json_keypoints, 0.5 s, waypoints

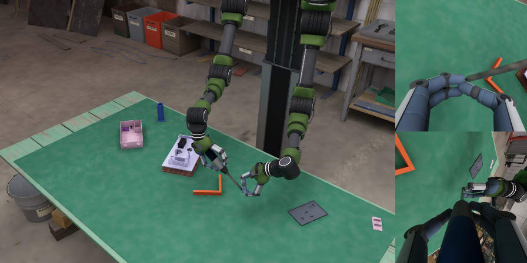R 634 154 213, -12 76 -64, -45 54 72, 26, tips 0 -22 144, 12 22 146, -12 20 146. L 610 271 114, 45 -36 -81, -23 -93 28, 0, tips 0 3 128, 12 -3 130, -12 -3 130. Base. Camera 1633 965 1231, -61 -57 -55, -68 73 -1
{"right": {"points": [648.7, 63.4, 289.7, 644.0, 141.9, 196.2, 623.5, 166.4, 229.1], "thumb": [0.0, -21.8, 144.1], "index": [11.5, 21.9, 145.9], "middle": [-11.5, 20.4, 145.7]}, "left": {"points": [555.3, 314.3, 211.4, 607.4, 261.6, 116.4, 612.0, 280.2, 110.8], "thumb": [0.0, 3.1, 127.9], "index": [11.5, -3.0, 130.2], "middle": [-11.5, -3.2, 130.1]}, "base": [0.0, 0.0, 0.000]}

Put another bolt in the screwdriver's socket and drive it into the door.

{"right": {"points": [648.8, 63.7, 290.6, 641.0, 146.0, 202.3, 627.2, 162.7, 224.4], "thumb": [0.0, -1.1, 135.3], "index": [11.5, 5.6, 140.3], "middle": [-11.5, 8.4, 142.7]}, "left": {"points": [537.2, 303.8, 201.1, 609.9, 261.3, 115.1, 613.0, 280.5, 110.5], "thumb": [0.0, 0.3, 126.0], "index": [11.5, 0.0, 128.3], "middle": [-11.5, -0.3, 128.4]}, "base": [0.1, -0.1, 0.000]}
